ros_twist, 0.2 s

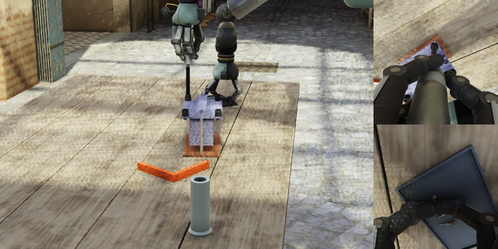R 481 -464 7, 1 0 -100, 99 11 0, 0, tips 0 -8 129, 23 91 138, 0 4 131, -23 91 138. L 534 -65 252, 0 1 -100, -50 -87 -1, 24, tips 0 17 144, 23 0 145, 0 -25 146, -23 3 143. Camera 193 1647 568, 19 -94 -29, -98 -20 -1

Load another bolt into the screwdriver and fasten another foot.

right_twist: {linear: {x: 0.000, y: 0.000, z: 0.000}, angular: {x: 0.00, y: 0.00, z: 0.00}}
right_gripper: {position: 0.000}
right_thumb: {thumb_x: 0.000, thumb_y: 0.000, thumb_z: 0.000}
right_index: {index_x: 0.000, index_y: 0.000, index_z: 0.000}
right_middle: {middle_x: 0.000, middle_y: 0.000, middle_z: 0.000}
right_ring: {ring_x: 0.000, ring_y: 0.000, ring_z: 0.000}
left_twist: {linear: {x: 0.002, y: 0.002, z: 0.001}, angular: {x: 0.00, y: 0.00, z: 0.00}}
left_gripper: {position: 0.009}
left_thumb: {thumb_x: 0.000, thumb_y: 0.000, thumb_z: 0.000}
left_index: {index_x: 0.000, index_y: 0.000, index_z: 0.000}
left_middle: {middle_x: 0.000, middle_y: 0.000, middle_z: 0.000}
left_ring: {ring_x: 0.000, ring_y: 0.000, ring_z: 0.000}
